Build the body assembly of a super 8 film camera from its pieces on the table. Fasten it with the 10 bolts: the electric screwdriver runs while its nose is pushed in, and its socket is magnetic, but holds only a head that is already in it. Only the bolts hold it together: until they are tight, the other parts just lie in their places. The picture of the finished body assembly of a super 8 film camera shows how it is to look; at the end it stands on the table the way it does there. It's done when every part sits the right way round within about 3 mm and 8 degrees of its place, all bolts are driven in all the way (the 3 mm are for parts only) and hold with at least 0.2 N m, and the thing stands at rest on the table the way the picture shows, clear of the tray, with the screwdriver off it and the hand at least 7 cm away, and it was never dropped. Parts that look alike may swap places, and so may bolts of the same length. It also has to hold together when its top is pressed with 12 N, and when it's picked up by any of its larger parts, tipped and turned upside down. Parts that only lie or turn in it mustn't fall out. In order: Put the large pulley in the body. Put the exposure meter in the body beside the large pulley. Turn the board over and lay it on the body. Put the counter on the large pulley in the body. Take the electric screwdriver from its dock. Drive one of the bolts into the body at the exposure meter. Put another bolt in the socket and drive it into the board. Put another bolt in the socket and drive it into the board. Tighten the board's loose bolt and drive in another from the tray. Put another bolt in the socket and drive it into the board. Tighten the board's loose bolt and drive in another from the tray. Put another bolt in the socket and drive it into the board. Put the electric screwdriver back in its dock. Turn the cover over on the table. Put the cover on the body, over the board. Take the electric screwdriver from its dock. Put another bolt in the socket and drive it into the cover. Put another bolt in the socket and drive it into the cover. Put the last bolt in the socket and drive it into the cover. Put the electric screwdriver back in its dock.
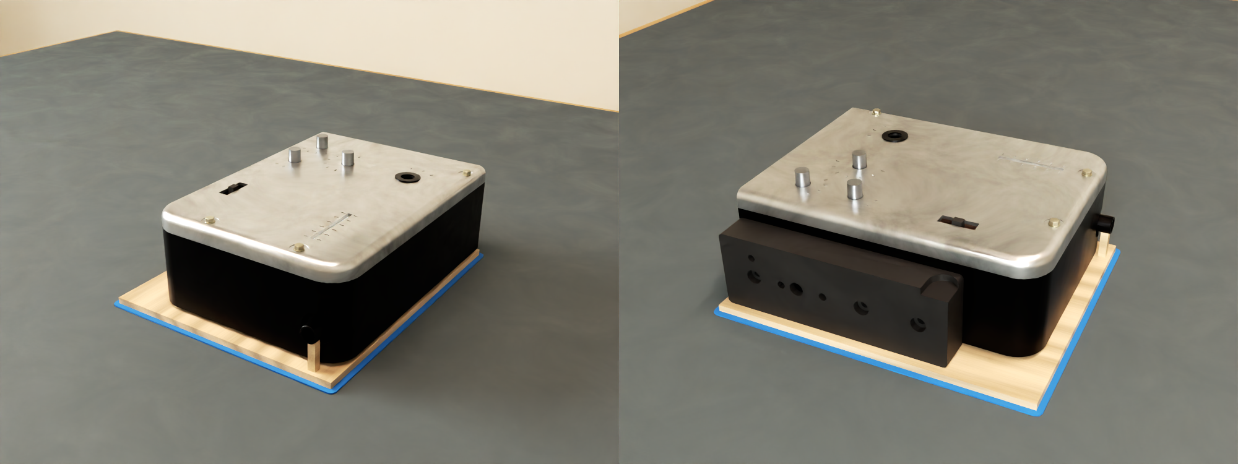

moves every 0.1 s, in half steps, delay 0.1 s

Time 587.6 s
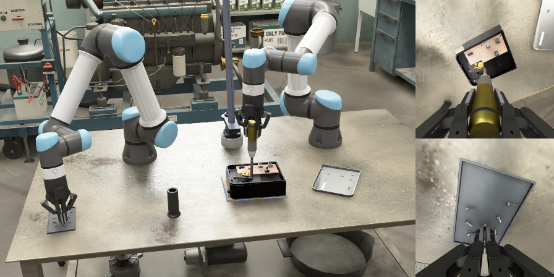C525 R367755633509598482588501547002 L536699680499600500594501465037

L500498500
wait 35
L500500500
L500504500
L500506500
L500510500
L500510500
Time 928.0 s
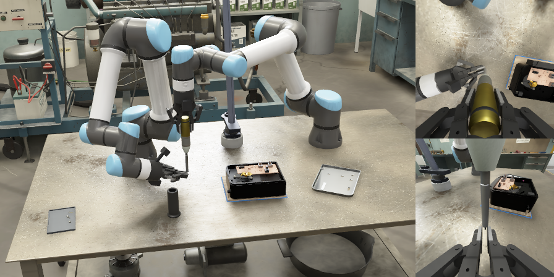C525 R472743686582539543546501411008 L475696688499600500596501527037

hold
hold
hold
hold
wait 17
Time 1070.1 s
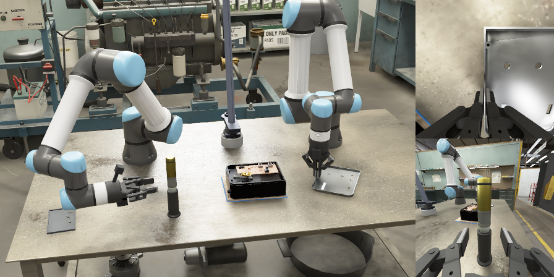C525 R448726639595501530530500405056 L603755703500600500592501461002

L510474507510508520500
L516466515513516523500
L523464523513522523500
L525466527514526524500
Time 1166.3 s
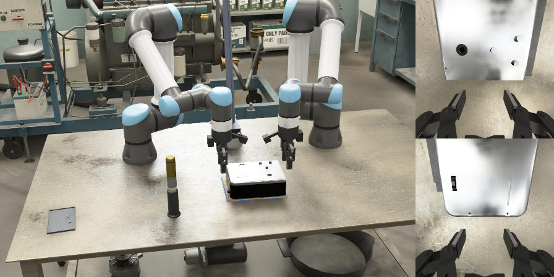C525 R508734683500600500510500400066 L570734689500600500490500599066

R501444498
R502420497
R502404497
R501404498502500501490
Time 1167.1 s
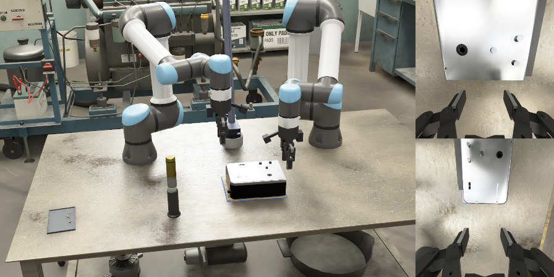C525 R508701683500600501511501401056 L570734688500600500490500599066

R433480469562474482500
R430490469563474470500
R430496469559480460500
R432500467553488450500
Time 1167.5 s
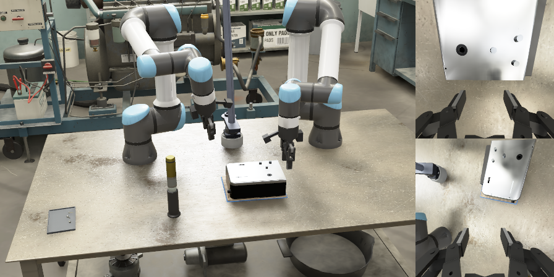C525 R495695677510592539532534412056 L570734689500600500490500599066

R437500461546496444500
R439498455538504438500
R440498446528512434500
R440500441521520433500
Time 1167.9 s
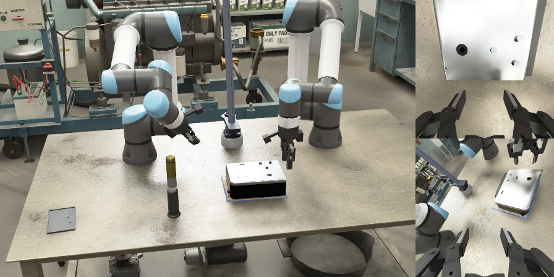C525 R479694668545560566554541426056 L570734688500600500490500599066

R434500434512526436500
R429498428506530439500
R427496428500534444500
R425498430497536452500
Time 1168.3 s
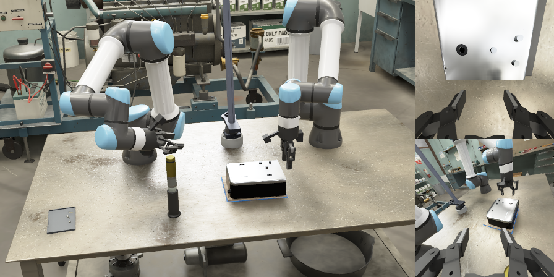C525 R465693654578527557553520418056 L570734688500600500490500599066

R427508434495536458500
R430524436492534464500
R447550454495524474500
R470574477498514486500
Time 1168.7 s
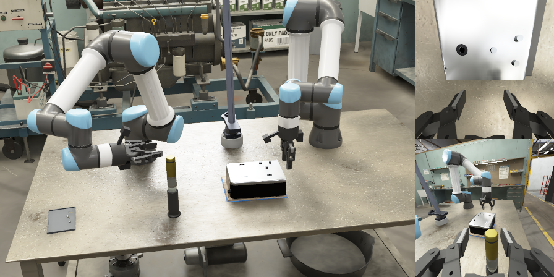C525 R449696640594505534534502406056 L570734688500600500490500599066

R488588493500506493500
R494592498500502497500 L500500500
R500586500
R503576500
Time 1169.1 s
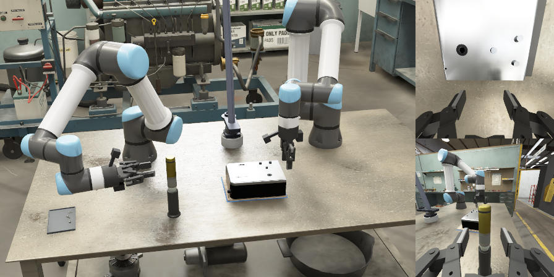C525 R446715638595500531531500405056 L570734688500600500490500599066

R503556500
R500538503
R500518503
hold
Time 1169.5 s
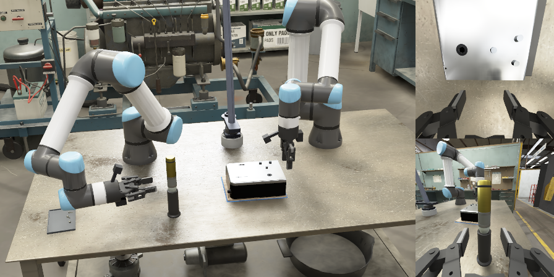C525 R447726639595500531531500405056 L570734689500600500490500599066

R500500500
hold
hold
hold
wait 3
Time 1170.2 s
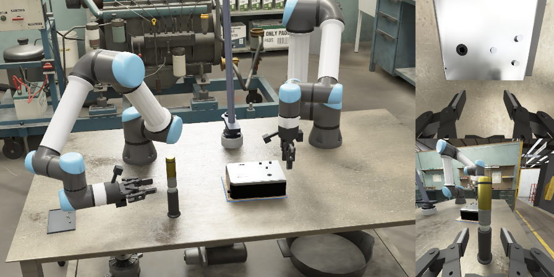C525 R447726639595501531531500405056 L570734689500600500490500599066

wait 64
R506500502
R520498507
R534498511
R548500517
R557500518
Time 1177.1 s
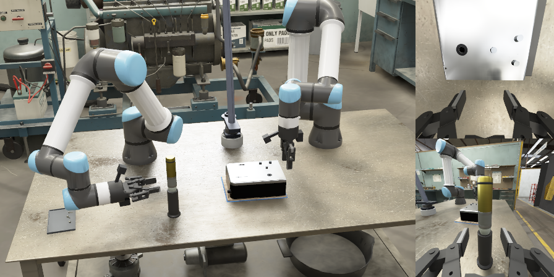C525 R452726640595501531531500405056 L570734688500600500490500599066

R555498517
R546498515
R531500512
R518500506
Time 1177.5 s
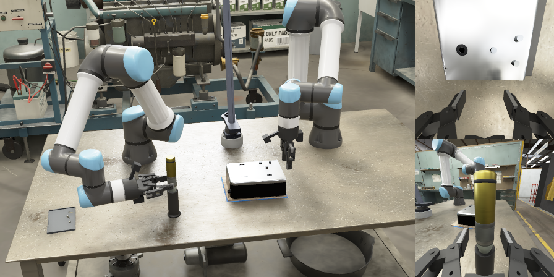C525 R463726644595501531531500405056 L570734688500600500490500599066

R508498503
hold
hold
R500500500500500500460
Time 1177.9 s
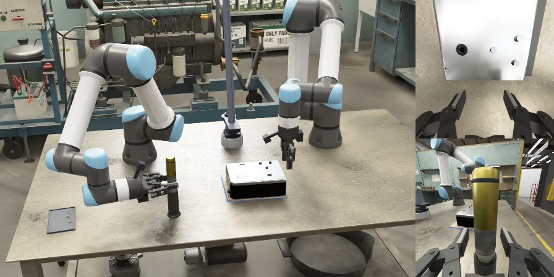C525 R465726645595501531531500405056 L570734689500600500490500599066

R500500500500500500460
R500500500500500500460
R500500500500500500490
R500500500500500500490
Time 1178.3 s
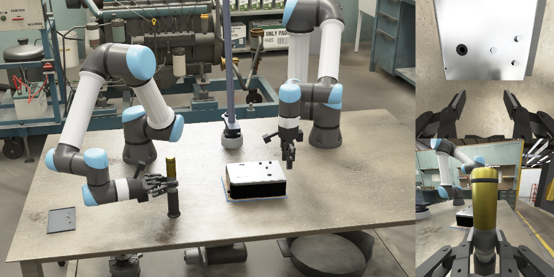C525 R465726645595501531531500405033 L570734689500600500490500599066

R500500500500500500490
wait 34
L500496500
L500482500500502500500
L491464498500506500500
L474448495500516500500
L453440492500528500500
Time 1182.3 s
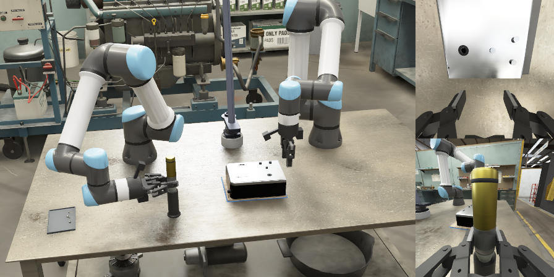C525 R465726645595501531531500405033 L569730688500600500492500600066

L439438488500538500500
R500496500 L430438486502544501492
R500480500 L428442485503544500500
R500460500 L427442484500546500500
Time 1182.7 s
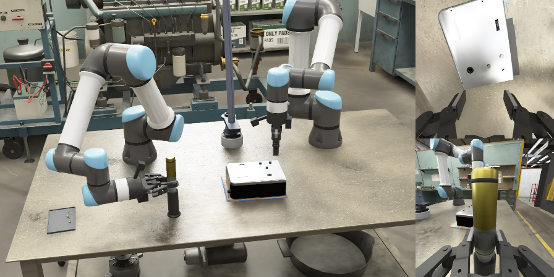C525 R465725645595501531531500405033 L555715686500600500522500597057

R500444500 L425442485500546500500
R503436500 L427442487502544501500
R500432500 L427444487502544501500
R498432499 L428446485502544501500
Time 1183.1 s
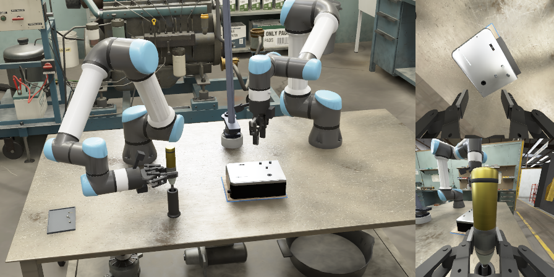C525 R465715645595502530530500405033 L541704683501600500551500586058

R498432499 L428444485502544501500
R502434501 L427442487499544502500
R510440510501496498500 L425442485499546502500
R523454523501490498500 L428442485502544501500
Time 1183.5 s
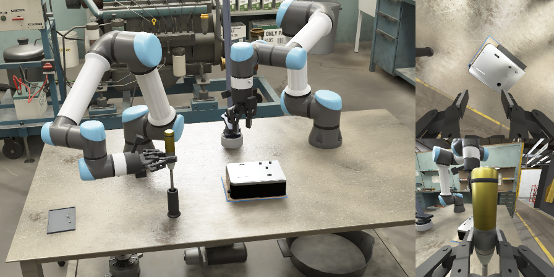C525 R465700645595502531531500405033 L525691680501600499577500564058

R544480544501482498500 L430440486502544501500
R560504564501476498500 L430440486500546500500
R563514572501472498500 L429442481500546500500
R558514572500472500500 L427444479502544501500
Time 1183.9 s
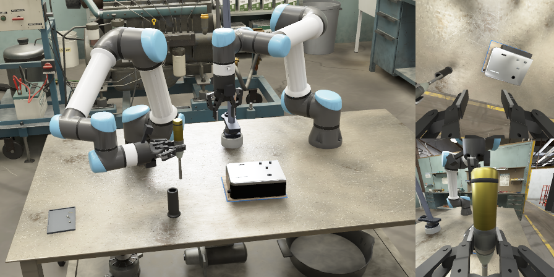C525 R476695655590500544544500410033 L507676677501600499595500530058

R550514569499476502500 L430446479502544501500
R539512561499480502500 L432452483500542500500
R529508545500486500500 L438462485500538500500
R516504525500490500500 L450480489500530500500
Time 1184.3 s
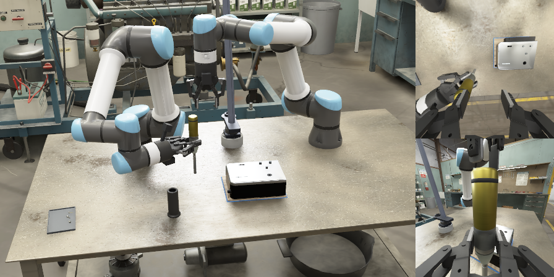C525 R486698670581501559559500419033 L492665673500600499600500498058

R507500510 L476506492502516501500
L492520497
L500514497
hold
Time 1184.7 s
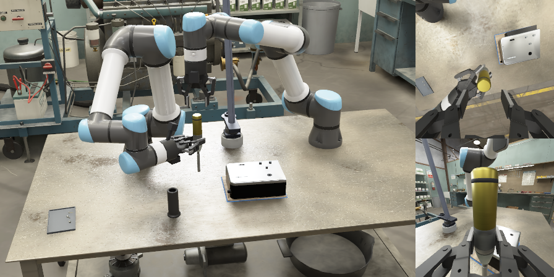C525 R488699672579501561561500421033 L487665672500600500599500487058

L501500498
hold
hold
hold
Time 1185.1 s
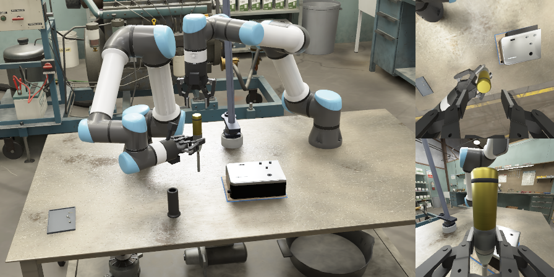C525 R487699672579501561561500421033 L487666671500600500599500487058

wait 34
L498514499
L498530496
L498552496
L497566498
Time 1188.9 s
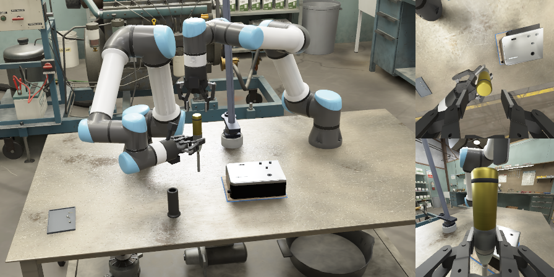C525 R487699672579501561561500421033 L487670671500600500599500487058

L497570500
L499564502
L502546501
L502532501
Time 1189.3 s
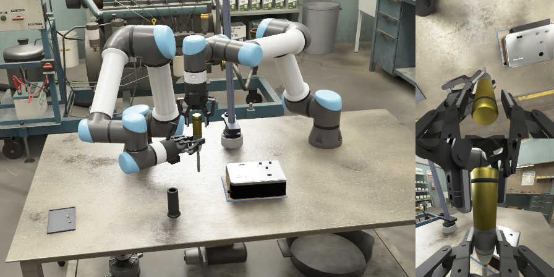C525 R487699672579501561561500421033 L486686671500600500599500487058

L502514501
hold
L500500500
L500500500500500500460
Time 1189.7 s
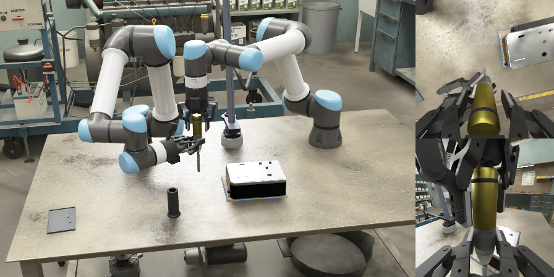C525 R487699672579501561561500421033 L487688671500600500599500487058

L500500500500500500460
L500500500500500500460
L500500500500500500490
L500500500500500500490
L500500500500500500490
hold
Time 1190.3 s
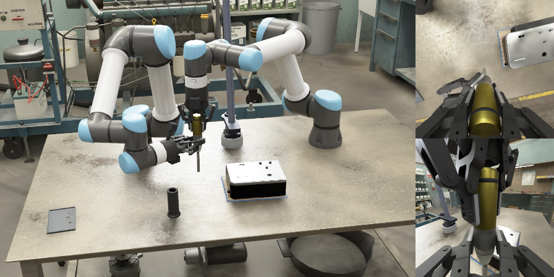C525 R487699672579501561561501421033 L487688671500600500599500487037

hold
hold
hold
hold
hold
hold
hold
hold
hold
hold
hold
R500500500
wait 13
R500498500498502499500
hold
hold
hold
R499500502500500500523
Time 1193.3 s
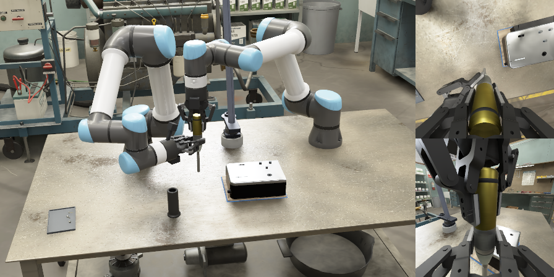C525 R488699672579501561561500421033 L487688671500600500599500487037

hold
R500500500
hold
R495500496
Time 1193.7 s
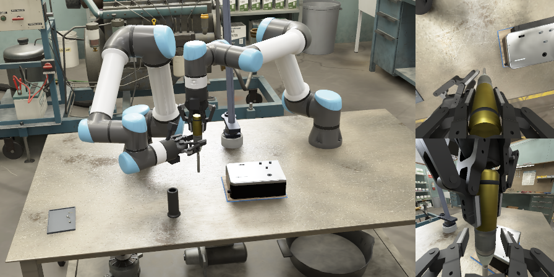C525 R487699672579501561561501421056 L487688671500600500599500488037

R486500489
R474500478 L500498500
R460500469
R454500465
